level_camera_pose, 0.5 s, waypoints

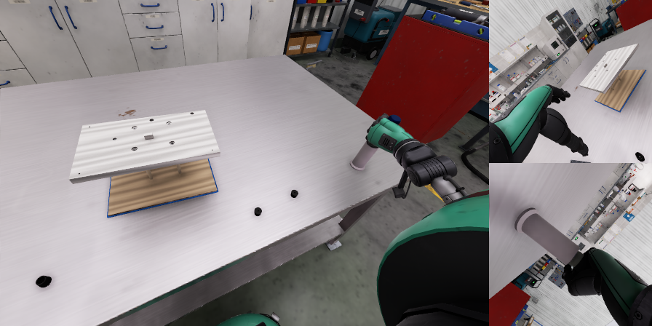R 450 363 501, 58 10 81, -82 12 57, 0, tips 33 60 106, 21 39 72, 5 39 73, -9 34 69, -22 34 67. L -410 239 135, 6 94 34, -14 34 -93, 96, tips 15 12 123, 21 -106 124, 4 -106 125, -13 -107 122, -28 -104 102. Base. Head -26 39. Camera 492, 5 74 67, 100 -7 0
R613591375558510581418512557000t500500500i500500500m500500500r500500500l500500500 L398560284506594534486534407096t500500500i500500500m500500500r500500500l500500500 B500500500 E500500

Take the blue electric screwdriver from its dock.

R613591375557511581418513556000t501505495i499504489m500501489r499506487l500505485
